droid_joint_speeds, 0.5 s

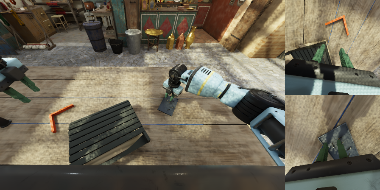R joints 98 27 -80 72 -107 85 -90, 598 -181 29, 0 0 -100, -72 -70 0, 28. L joints 151 77 -112 108 -80 98 -56, 434 438 256, 0 0 -100, 100 6 0, 46. Torso joints 398. Base. Head 0 50. Camera 194 0 537, 64 0 -77, 0 -100 0

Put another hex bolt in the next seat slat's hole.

[-0.01, -0.01, -0.02, 0.09, -0.02, 0.01, 0.03, 0.90, 0.00, 0.00, 0.00, 0.00, 0.00, 0.00, 0.00, 0.58, 0.000, 0.000, 0.000, 0.000, 0.00, 0.00]
